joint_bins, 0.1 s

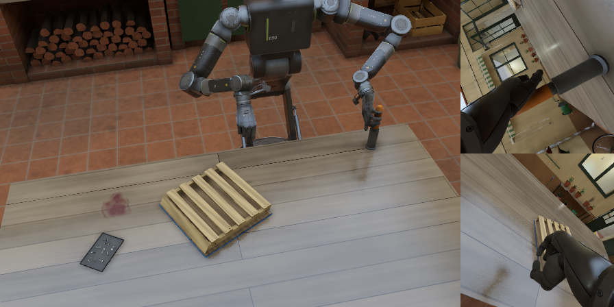R joints 31 40 -30 116 29 -88 39, 475 -227 154, 0 -1 -100, 100 0 0, 2, tips 17 34 107, 18 60 108, 6 43 74, -10 40 66, -22 39 60. L joints 55 69 -93 117 -32 -53 30, 501 340 156, 76 59 -26, -61 79 3, 0, tips 64 -95 80, 23 -81 105, 5 -84 111, -13 -78 106, -31 -68 91. Torso joints 324. Base. Camera 1901 -498 1415, -73 9 -68, 17 99 -4

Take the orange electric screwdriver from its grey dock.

128 128 128 128 128 128 128 6 128 128 128 128 128 128 128 128 128 128 128 128 128 128 128 127 130 128 127 126 131 131 0 128 128 128 128 128 128 128 128 128 128 128 128 128 128 128 128 128 128 128
